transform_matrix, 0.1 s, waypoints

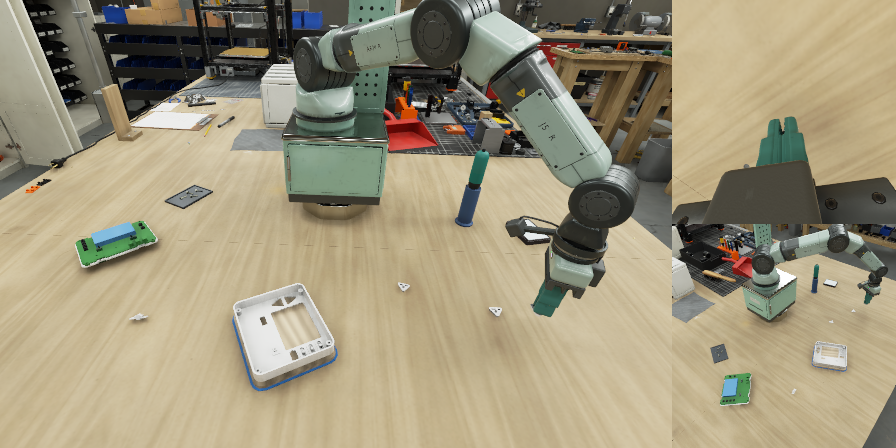R 454 385 79, -1 0 -100, 91 -41 -1, 4. Camera 887 24 534, -82 -2 -57, -4 100 2
matrix: 0.406 0.914 -0.011 0.454 0.914 -0.406 0.000 0.385 -0.004 -0.011 -1.000 0.079; gripper: 0.004

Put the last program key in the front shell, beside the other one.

matrix: 0.847 0.531 -0.017 0.503 0.531 -0.847 0.002 0.294 -0.014 -0.011 -1.000 0.079; gripper: 0.003
